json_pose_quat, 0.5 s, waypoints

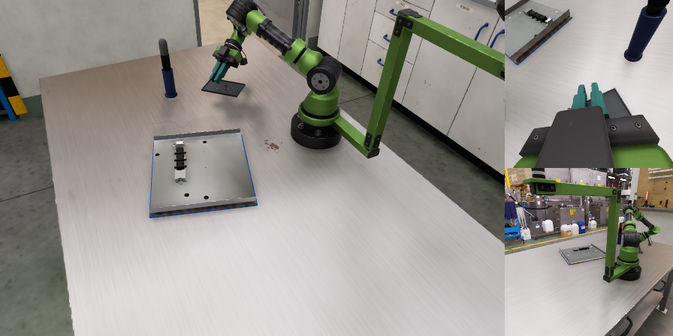R 201 -387 62, 70 38 -60, 47 -88 0, 12. Camera 634 802 752, -33 -66 -67, -90 44 0
{"arm": {"position": [0.201, -0.387, 0.062], "rotation": [0.109, -0.867, -0.219, -0.434], "gripper": 0.012}}

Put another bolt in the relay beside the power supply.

{"arm": {"position": [0.187, -0.406, 0.052], "rotation": [0.087, -0.865, -0.154, -0.469]}}
